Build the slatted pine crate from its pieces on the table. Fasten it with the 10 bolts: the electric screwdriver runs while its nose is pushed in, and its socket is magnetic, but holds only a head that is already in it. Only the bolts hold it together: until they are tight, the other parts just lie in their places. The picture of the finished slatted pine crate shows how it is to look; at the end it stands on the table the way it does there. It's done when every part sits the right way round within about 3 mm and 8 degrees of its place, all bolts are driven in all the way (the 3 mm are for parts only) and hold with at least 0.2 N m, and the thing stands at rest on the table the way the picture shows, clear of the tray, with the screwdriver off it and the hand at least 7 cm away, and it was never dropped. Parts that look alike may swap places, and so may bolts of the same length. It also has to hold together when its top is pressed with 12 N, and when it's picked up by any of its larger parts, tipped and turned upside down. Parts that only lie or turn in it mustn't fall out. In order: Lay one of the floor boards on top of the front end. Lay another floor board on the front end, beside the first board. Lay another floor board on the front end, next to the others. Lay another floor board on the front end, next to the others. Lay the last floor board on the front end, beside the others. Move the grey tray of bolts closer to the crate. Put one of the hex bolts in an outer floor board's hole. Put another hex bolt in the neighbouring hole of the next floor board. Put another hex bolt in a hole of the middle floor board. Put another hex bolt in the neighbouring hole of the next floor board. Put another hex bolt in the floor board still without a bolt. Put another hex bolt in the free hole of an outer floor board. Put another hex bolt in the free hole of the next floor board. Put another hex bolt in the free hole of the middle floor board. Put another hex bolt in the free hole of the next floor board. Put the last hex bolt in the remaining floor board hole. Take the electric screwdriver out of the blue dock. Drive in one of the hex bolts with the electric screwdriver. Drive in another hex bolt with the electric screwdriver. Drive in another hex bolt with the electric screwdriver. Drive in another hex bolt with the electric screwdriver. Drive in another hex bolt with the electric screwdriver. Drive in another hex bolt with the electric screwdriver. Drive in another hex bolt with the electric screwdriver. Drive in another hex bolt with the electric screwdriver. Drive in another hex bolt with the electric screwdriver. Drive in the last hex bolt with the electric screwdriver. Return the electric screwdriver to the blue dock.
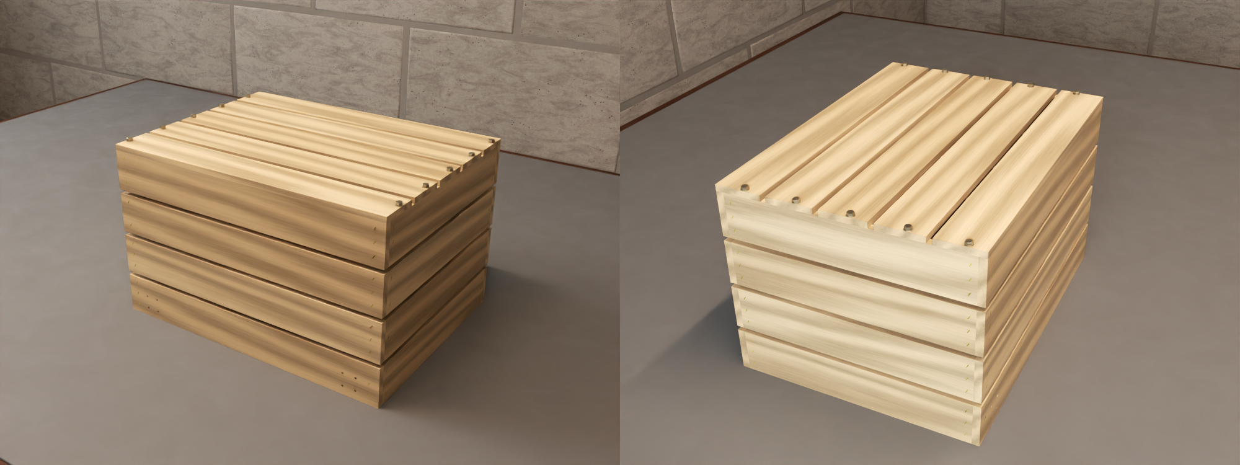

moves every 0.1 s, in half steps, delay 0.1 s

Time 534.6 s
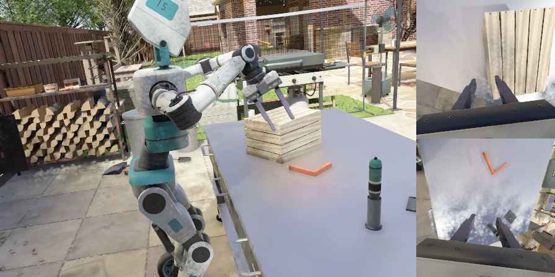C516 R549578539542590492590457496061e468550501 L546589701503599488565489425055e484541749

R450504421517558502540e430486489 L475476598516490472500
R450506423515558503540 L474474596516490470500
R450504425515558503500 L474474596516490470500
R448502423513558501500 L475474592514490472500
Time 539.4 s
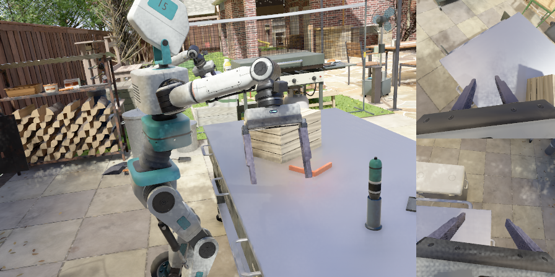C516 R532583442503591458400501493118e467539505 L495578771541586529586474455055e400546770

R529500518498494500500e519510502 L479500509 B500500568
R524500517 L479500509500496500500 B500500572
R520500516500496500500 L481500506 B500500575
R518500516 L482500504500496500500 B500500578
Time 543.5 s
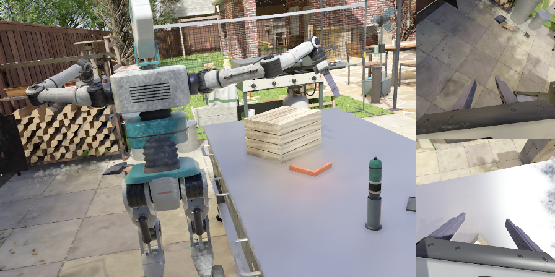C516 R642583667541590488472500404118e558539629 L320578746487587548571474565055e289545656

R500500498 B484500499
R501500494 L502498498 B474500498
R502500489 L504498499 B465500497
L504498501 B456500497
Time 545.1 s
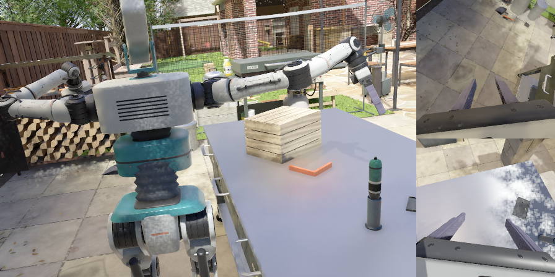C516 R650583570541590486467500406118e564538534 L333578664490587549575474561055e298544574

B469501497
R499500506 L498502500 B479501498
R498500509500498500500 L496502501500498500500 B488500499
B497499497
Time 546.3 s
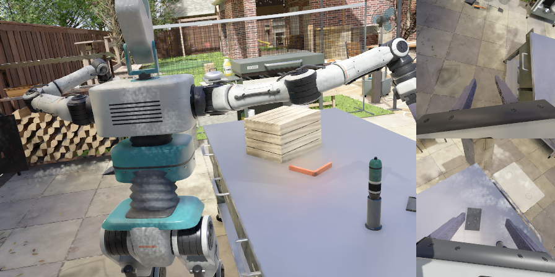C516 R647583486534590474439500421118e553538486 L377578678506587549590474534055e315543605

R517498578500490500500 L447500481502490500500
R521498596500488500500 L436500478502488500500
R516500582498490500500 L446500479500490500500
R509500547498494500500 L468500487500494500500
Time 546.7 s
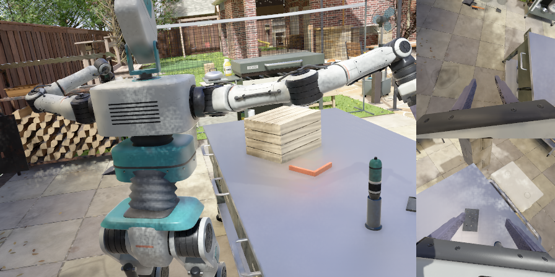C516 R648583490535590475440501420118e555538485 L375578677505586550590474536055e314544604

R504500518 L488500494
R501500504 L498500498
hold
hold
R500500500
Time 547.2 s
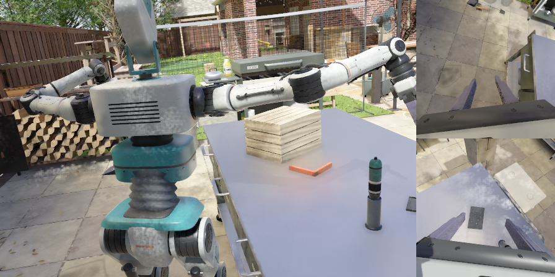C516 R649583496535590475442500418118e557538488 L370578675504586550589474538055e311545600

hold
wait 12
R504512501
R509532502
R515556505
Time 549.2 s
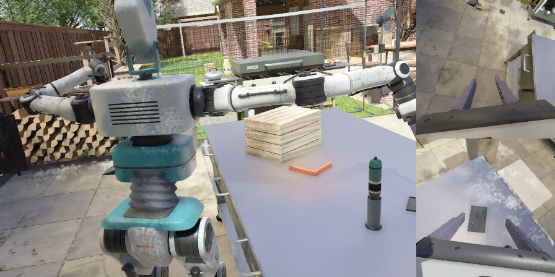C516 R654603497535590475443500418118e559542490 L370578675504586550589474538055e312545600

R526596508502498500500 Le500500500
R524596507e520526536
R520594506
R513582505
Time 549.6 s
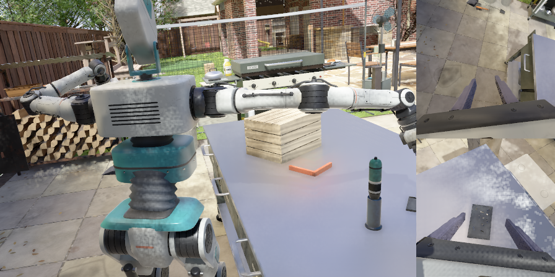C516 R660627499535591476443500418118e565549500 L370578675504586550589474538055e312545600

R509574504
R504558501
R502540502
R500522500
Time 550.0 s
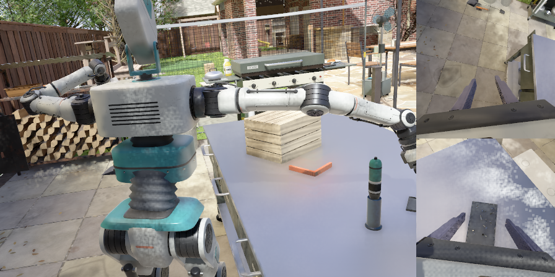C516 R661640500535590476443501418118e568552506 L370578675504586550589474538055e312545600

hold
hold
hold
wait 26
R503510503500498500500
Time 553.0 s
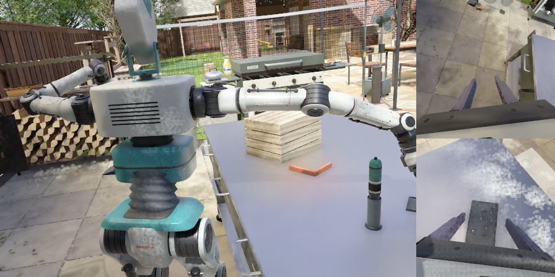C516 R661641500535591476443501418118e569553508 L370578675504586550589474538055e312545600

R504522507
R506526507
R503522505498498500500
R502518502
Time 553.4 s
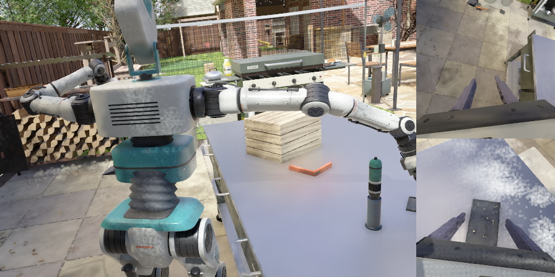C516 R662645501536591477444501417118e570554513 L370578675504586550589474538055e312545600

R500518500
R502512500500500498500
hold
hold
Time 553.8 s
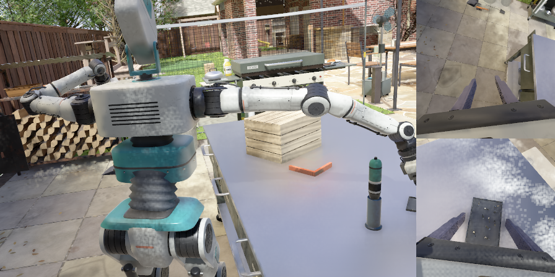C516 R662649501536590476445500417118e571555518 L370578675504586550589474538055e312545600

R498500500500500500460
R498500500500500500460
R500500500500500500460
R500500500500500500460
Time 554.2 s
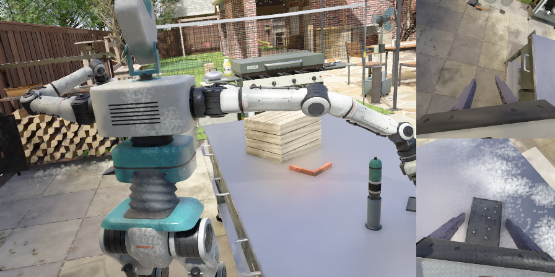C516 R662649501536590476445500417110e571555517 L370578675504586550589474538055e312545600

R500500500500500500460
R500500500500500500490
R500500500500500500490
R500500500500500500490
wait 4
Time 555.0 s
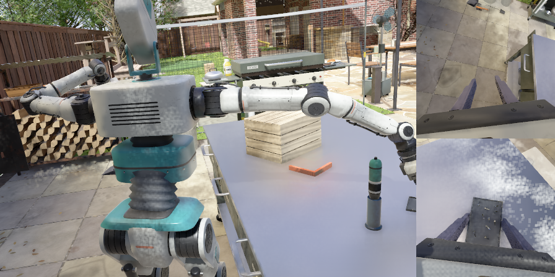C516 R662649501536590476445500417096e571555517 L370578675504586550589474538055e312545600

hold
hold
hold
hold
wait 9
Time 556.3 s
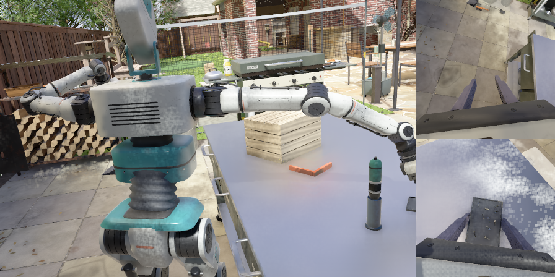C516 R662649501536590476445501417096e571555517 L370578675504586550589474538055e312545600

hold
hold
hold
hold
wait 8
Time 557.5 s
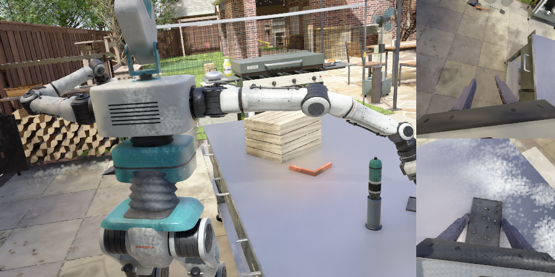C516 R662649501536590476445501417096e571555517 L370578675504586550589474538055e312545600

hold
hold
hold
hold
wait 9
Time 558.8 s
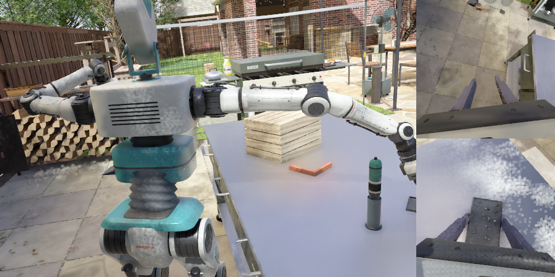C516 R662649501536590476445500417096e571555517 L370578675504586550589474538055e312545600

hold
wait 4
R500492500
R500480500e497490484
R498466502500500500500
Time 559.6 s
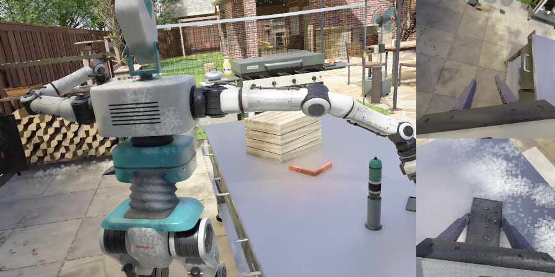C516 R662648501536590476445500417096e571554515 L371578675504586550589474538055e312545600

R492454508
R484456522e486482454
R477462542502498498500 Le500504500
R468470560502496500500e488480464
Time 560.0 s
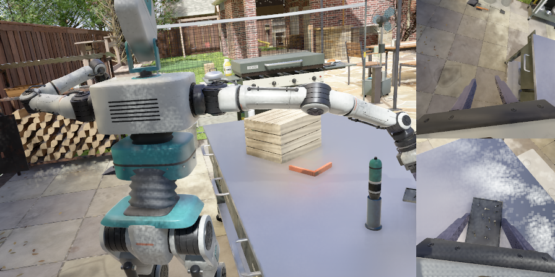C516 R659641505536590476445500417096e569551508 L371578675503586550589474538055e311543600

R466468561500496500500 Le502510502
R461472564500496500500e492482481
R460470560 Le502506502
R459470564502496500500e496484493
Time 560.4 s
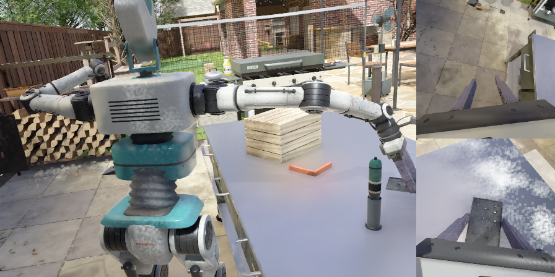C516 R651635520537590477447500415096e565548500 L371578675504586550589474538055e311544600

R461474562 Le500508502
R461474564e501488504
R458476561500496502500 Le502506500
R457472565e504494507
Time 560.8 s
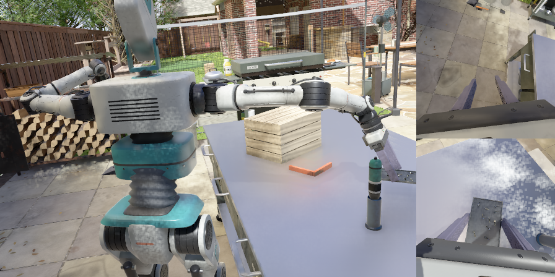C516 R643630532537590478448501414096e565547499 L371578675504586550589474538055e311545600

R456472561500496500500 Le500506502
R455470563
R453472558500498500500
R453470558500498500500
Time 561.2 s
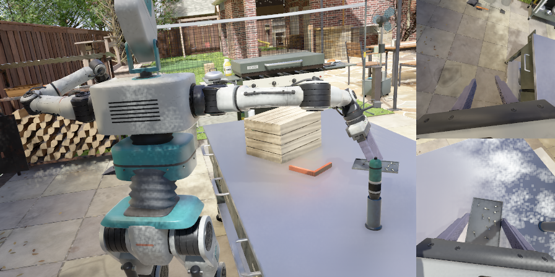C516 R632625547538590479451501413096e566548501 L371578675504586550589474538055e312545601

R453474554500496500500
R451474556500496500500
R451472554
R451472554500498500500
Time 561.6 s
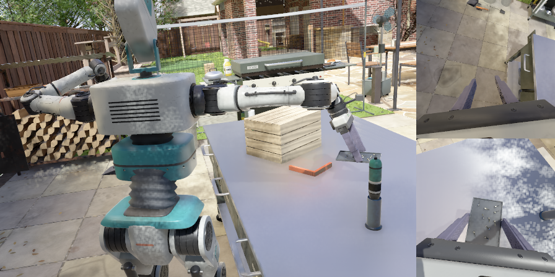C516 R623621558538590480453500412096e567547504 L371578675504586550589474538055e312545601

R451472554500496500500
R449472554500496500500
R447472555
R447472555500498500500e510510535
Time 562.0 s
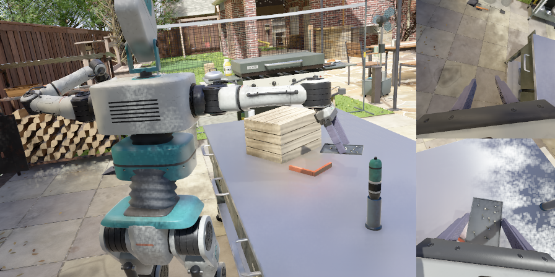C516 R612616570538590480455500411096e569548510 L371578675504586550589474538055e312545601

R446472553500496500500
R445472549500496500500
R443472548
R443474548500496500500
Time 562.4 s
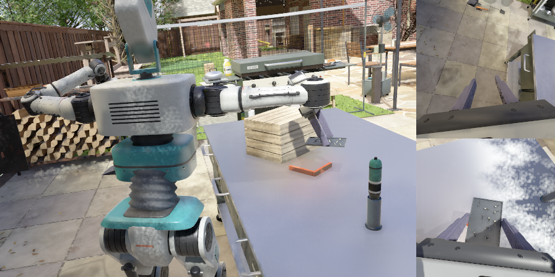C516 R600611581539590481456500410096e571549518 L371578675504586550589474538055e312546601

R445472547
R443472546
R441472546502498500500
R441474546502496500500
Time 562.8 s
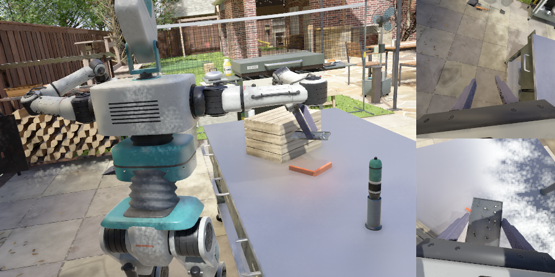C516 R586605593539590482458500409096e573550532 L371578675504586550589474538055e312546601

R440474544500496500500
R440474544500496500500
R441474546
R440474544500498502500e491480559
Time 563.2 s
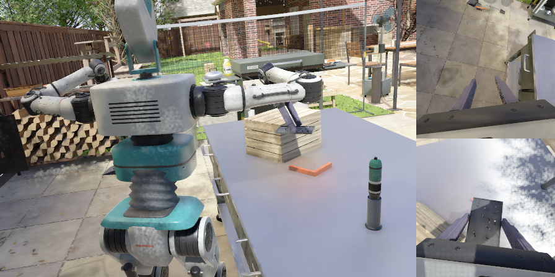C516 R573600603540590483461500408096e572550545 L371578675504586550589474538055e312546601

R440474544500496500500e488466558 Le499494496
R438476543e484464557
R437474541500498500500e480470558 Le500506500
R437470541500498500500e478468556
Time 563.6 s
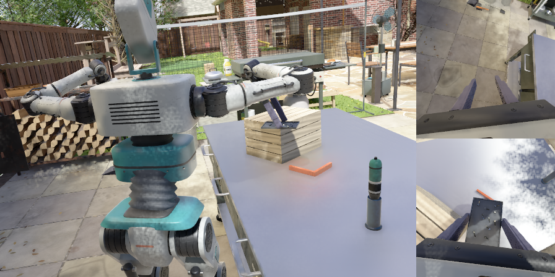C516 R561597611540590484462500407096e569545554 L370579675504587550589474538055e312546601

R435474537500496500500e475466555
R434476535500496500500e471462552
R435474537e466452549
R434474535502498500500e461448548
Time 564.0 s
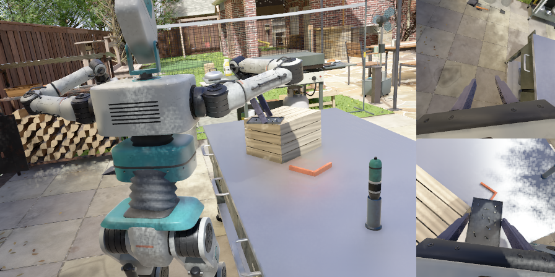C516 R547592619540590484464500407096e564537567 L371578675504587550589474538055e312545601

R435474537502496500500e457446545
R436474537500496500500e450446544
R434474535e446446541
R434476535502496500500e443446537
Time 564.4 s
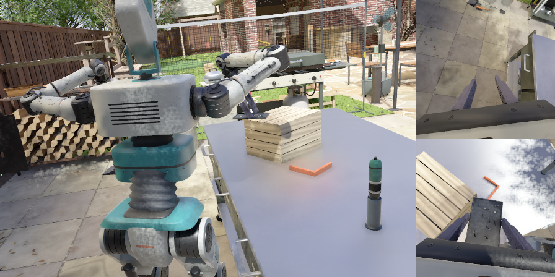C516 R531587629540590485466500406096e551523580 L371578675504586550589474538055e312545601

R438476532e440448532
R447478528e444454525
R462482521500498500500e454464516
R476486513e471476508
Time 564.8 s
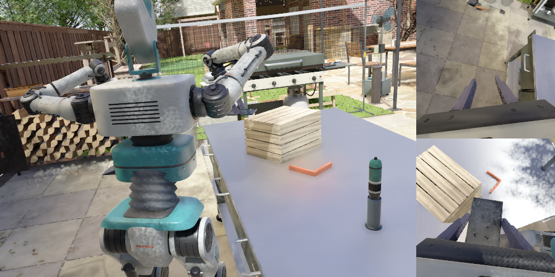C516 R520584635540590486468500405096e539513586 L370578675504586550589474538055e312545601

hold
hold
hold
hold
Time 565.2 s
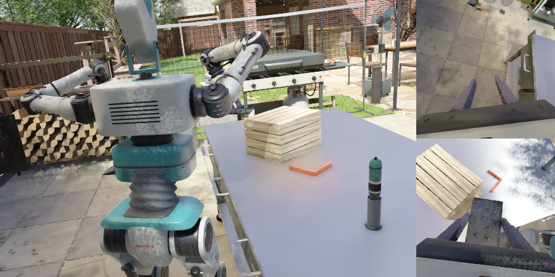C516 R519583635540591487468500405096e537512586 L371578675504586550589474538055e312545600

hold
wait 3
R496494501 L495500497 B500500506
R486494509500496500500 L481500490500496500500 B500500521
R466494524500492500500 L459500481500492500500 B500500538
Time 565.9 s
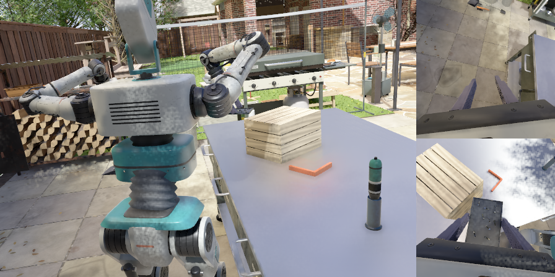C516 R515583639540591488472500404096e535512590 L365578673501587550587475541055e309545596

R450494534500488498500 L440500470500488500500 B500500552
R447494530502488498500 L439500466500488498500 B500500560
R459492519502490500500 L456500469500490498500 B500500563
R477494509 L479500480 B500500559
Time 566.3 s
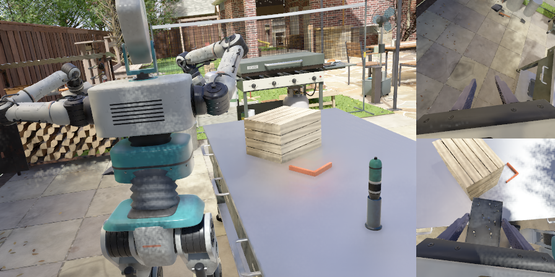C516 R489583654543590497494500400096e520513606 L335578654491586549576474560055e299546571

R498496500 L500500498500500502500 B500500549
R523496493500504500500 L520498518500504502500 B500500534
R544494486500510500500 L538498534500508500500 B500500517
R557494481500512500500 L549498544498512500500
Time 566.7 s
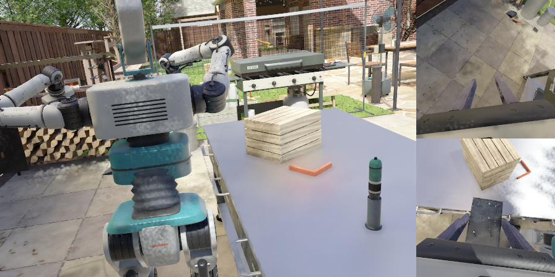C516 R473583660543590503507500400096e507513618 L321578641484586548568474569055e295546549

R553494480500512500500e545492480 L546500543498512500500
R536494486500508500500 L531500530500508500500
R512492491500504500500 L513500513502504500500
R501492496 L503498503
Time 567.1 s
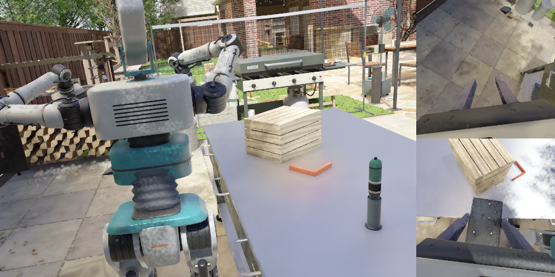C516 R483583657542591500499500400096e516512616 L330578649488587548573475564055e297546560

R500494498
hold
L500500500
hold
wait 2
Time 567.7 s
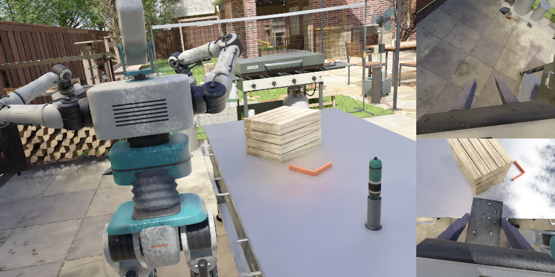C516 R483583657542591500499500400096e516512615 L330578649488586549573474564055e297546560

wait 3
B506500500
B517500500
B529500499
R499498504 B539500499
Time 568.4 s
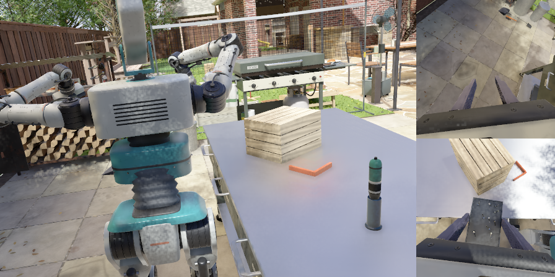C516 R483583661542591500499500400096e516512618 L330578653488586549573474564055e297546563

R500496502 L500500502 B548500499
B555500499
L500500502 B561500499
R500496500 L500502502 B564500499
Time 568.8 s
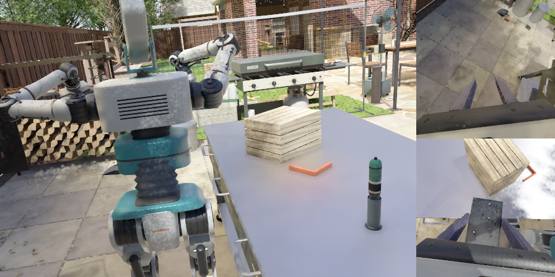C516 R481583687542591500499500400096e514512645 L328578680488586549573474563055e295546591

B564500499
B561500498
B558500498
B552500499
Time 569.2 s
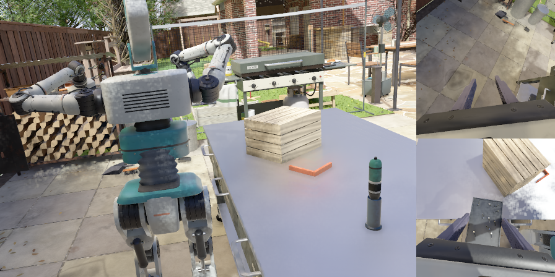C516 R480583714542591499498500400096e512512673 L326578708489587549573474563055e292546619

B544500500
R497492497 L499498496 B535500499
B524500499
B512500500
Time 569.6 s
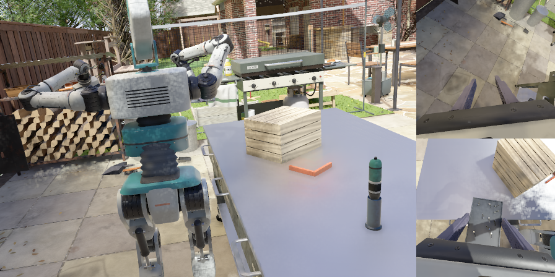C516 R479583731542591499498500400096e511512689 L325579725489587549573474563055e291546636

R497492497 L499496494 B503500499
R501492496 L502496498 B499500495
R509494494500502500500 L510498506500502500500 B499500489
R517496492500504500500 L518500515500504500500 B500500483
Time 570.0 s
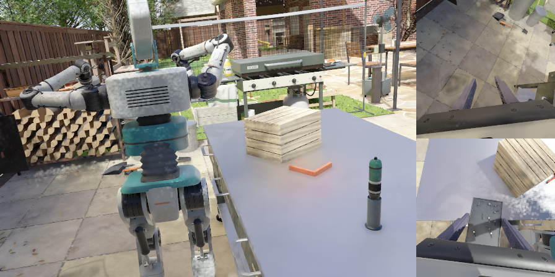C516 R481583730542591498496500400096e513512687 L328578727490587549575474561055e292546640

R521496491500506500500 L520500516500506500500 B501500477
R520494489500506500500 L520500514 B501500472
R520494487500504500500 L521500514500504500500 B501500467
R518494488500504500500 L521500514500506500500 B500500461
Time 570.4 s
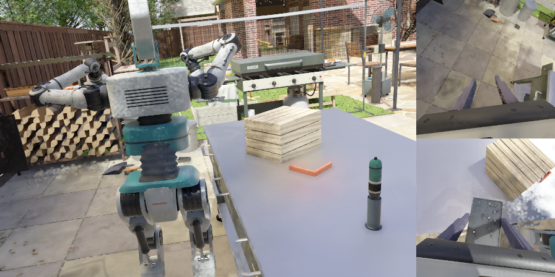C516 R493583724542591494485500401096e520512681 L340578737495587550580474553055e295545651

R518494488500506498500 L523500513502506500500 B500500456
R517494486500506498500 L523500511502504500500 B500500451
R515494486500504500500 L521500510500504500500 B500500447
R513494487500504500500 L518500508500504500500 B500500443
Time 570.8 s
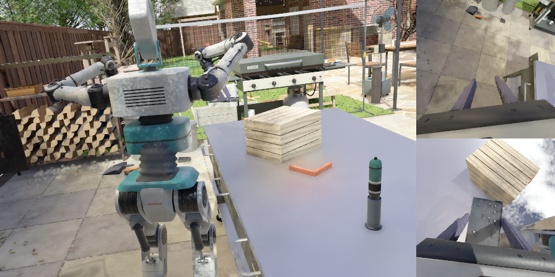C516 R513583710540590486468500405096e532513665 L365578751504586550589474538055e304545672

R511494487500504500500 L520498506500504500500 B500500438
R510494488500504500500 L518498506500504500500 B500500434
R510494488 L519498504500504500500 B500500431
R508494488500502500500 L517500502502504500500 B500500428
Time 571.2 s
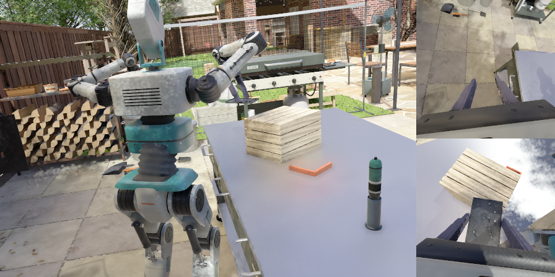C516 R533583688536591478447500415096e544513641 L398578761515587547595474517055e322545697

R506494488500504500500 L515500501 B500500425
R504494489 L512500499500502500500 B500500423
R504494489500502498500 L510498500500502500500 B500500421
R502492491 L510498500502502500500 B500500419
